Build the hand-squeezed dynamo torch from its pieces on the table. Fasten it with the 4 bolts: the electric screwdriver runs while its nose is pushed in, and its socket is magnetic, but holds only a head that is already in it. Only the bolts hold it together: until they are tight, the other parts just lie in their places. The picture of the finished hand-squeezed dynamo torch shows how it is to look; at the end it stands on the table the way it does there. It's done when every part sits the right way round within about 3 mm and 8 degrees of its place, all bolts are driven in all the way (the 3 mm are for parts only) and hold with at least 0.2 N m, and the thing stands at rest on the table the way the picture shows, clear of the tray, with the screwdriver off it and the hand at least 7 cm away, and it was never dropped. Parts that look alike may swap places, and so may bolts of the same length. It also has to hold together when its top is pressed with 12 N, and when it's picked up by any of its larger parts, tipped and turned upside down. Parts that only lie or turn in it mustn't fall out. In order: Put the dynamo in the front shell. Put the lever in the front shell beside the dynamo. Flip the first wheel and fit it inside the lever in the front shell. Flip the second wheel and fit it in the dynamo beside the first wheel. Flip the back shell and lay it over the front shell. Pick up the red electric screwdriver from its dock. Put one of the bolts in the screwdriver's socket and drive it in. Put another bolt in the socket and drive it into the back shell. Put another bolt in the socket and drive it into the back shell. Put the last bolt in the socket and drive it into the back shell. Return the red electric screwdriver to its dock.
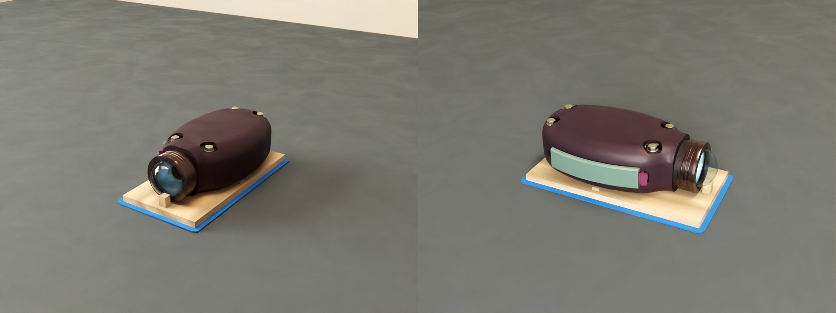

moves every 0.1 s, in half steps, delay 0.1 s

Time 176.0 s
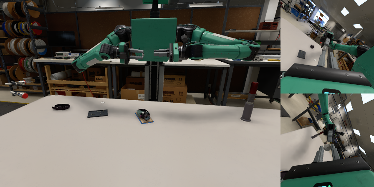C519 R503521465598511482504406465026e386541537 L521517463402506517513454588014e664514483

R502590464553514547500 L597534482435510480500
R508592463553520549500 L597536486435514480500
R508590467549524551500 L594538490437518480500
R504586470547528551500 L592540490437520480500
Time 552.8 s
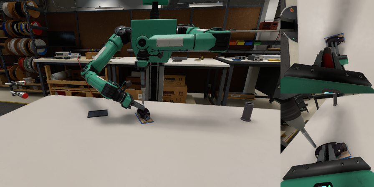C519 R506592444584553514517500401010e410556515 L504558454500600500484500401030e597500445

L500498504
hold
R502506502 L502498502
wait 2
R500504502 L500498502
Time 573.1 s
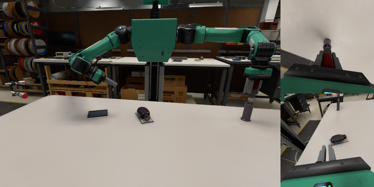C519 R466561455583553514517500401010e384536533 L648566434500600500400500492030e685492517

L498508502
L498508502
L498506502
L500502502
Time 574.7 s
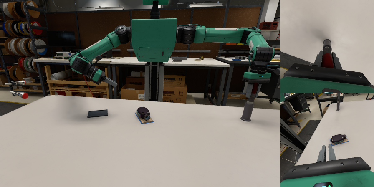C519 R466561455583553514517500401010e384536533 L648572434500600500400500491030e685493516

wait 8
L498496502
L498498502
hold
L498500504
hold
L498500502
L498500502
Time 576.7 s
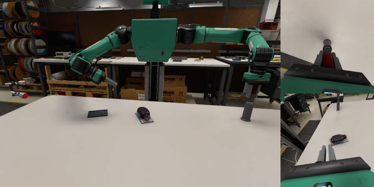C519 R466561455583553514517500401010e384536533 L648572434500600500400500491030e685493516

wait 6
L498498502498500500520
hold
hold
hold
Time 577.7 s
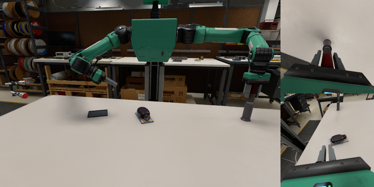C519 R466561455583553514517500401010e384536533 L648572434500600499400500492050e685493516

hold
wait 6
L498496502
L498486502
L498472500
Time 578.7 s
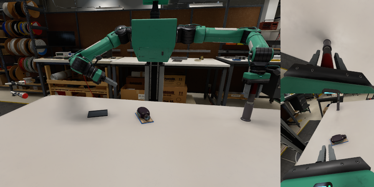C519 R466561455583553514517500401010e384536533 L648572434500600499400500492050e685493516

L498454502
L498440502
L500428504
L500422504
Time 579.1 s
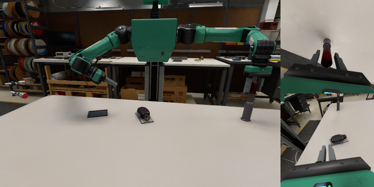C519 R466561455583553514517500401010e384536533 L648562434500600499400500491050e686491518

L498424502
L498430502
L498438502
L498448502
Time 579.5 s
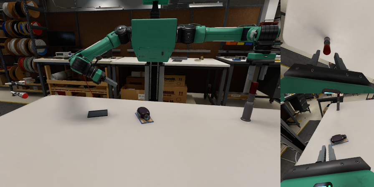C519 R466561455583553514517500401010e384536533 L648546434500600499400500491050e686490520

L500458502
L500466502
L500480502
hold
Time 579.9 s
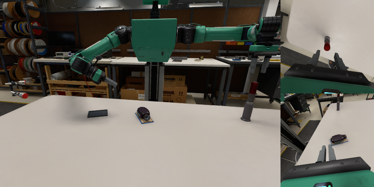C519 R466561455583553514517500401010e384536533 L648538434500600499400500491050e686489520

hold
hold
hold
L498496502
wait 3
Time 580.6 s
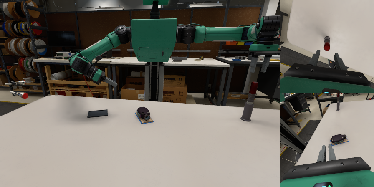C519 R466561455583553514517500401010e384536533 L648538434500600499400500491050e686489519

hold
hold
hold
hold
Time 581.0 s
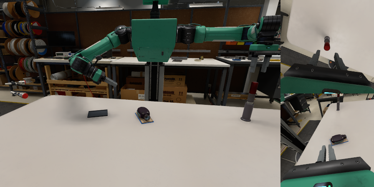C519 R466561455583553514517500401010e384536533 L648538434500600499400500491050e686489519

hold
hold
hold
hold
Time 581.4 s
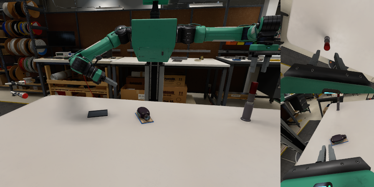C519 R466561455583553514517500401010e384536533 L648538434500600499400500491050e686489519

done
